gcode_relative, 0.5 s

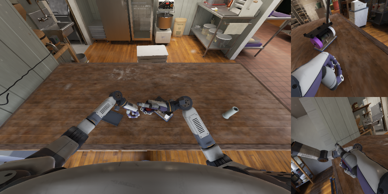R 341 18 254, -63 68 -38, 66 72 22, 0, tips 68 94 80, 21 40 74, 5 33 60, -12 30 57, -27 39 69. L 460 90 4, -36 -3 -93, -11 99 0, 0, tips 18 -41 105, 19 -53 107, 7 -45 63, -10 -43 56, -22 -42 51. Base. Head 0 52. Camera 126 -1 697, 61 0 -79, 0 -100 0

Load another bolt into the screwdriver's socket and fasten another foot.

T1 G91 G1 X-66.6 Y25.6 Z-78.8 A-8.7 B-14.0 C19.3 S0.0
T2 G91 G1 X-1.1 Y-5.3 Z-8.6 A0.1 B-0.1 C-0.5 S0.0
